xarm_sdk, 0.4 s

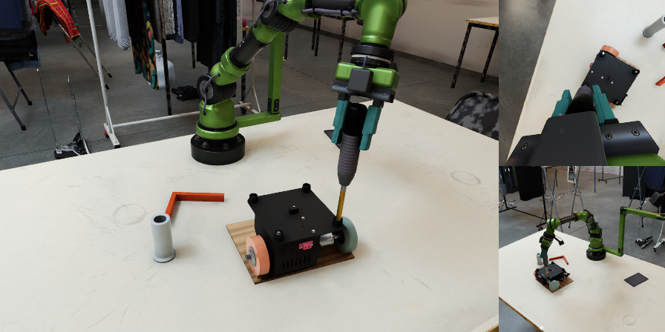R 555 10 279, 19 -29 -94, -86 -52 -1, 38. Camera 999 -427 557, -77 42 -49, 47 88 2
arm.set_servo_cartesian([555.0, 10.0, 279.0, -179.5, -20.4, -59.1])
arm.set_gripper_position(346)

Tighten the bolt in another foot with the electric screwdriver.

arm.set_servo_cartesian([552.2, 11.9, 279.9, -179.5, -20.4, -59.1])
arm.set_gripper_position(257)
